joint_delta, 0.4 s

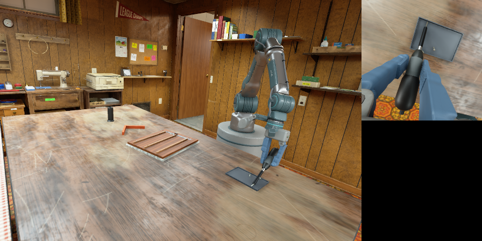R joints -47 23 118 -15 32 -122, 393 346 831, 19 1 -98, 3 -100 -1, 30. Torso joints 54. Base. Camera 1193 682 1213, -64 -71 -28, -75 66 7

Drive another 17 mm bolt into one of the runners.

R504502497505501493491
